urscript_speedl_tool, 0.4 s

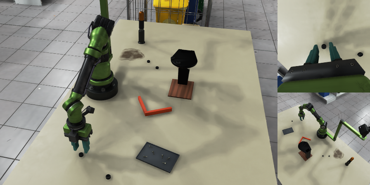R -234 860 761, 0 100 1, 96 0 -29, 36. Camera 898, 0 61 79, 100 1 0

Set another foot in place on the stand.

speedl(in_tool([-0.001, -0.002, 0.005, 0.02, -0.01, 0.00]), a=5)
rq_move(149)
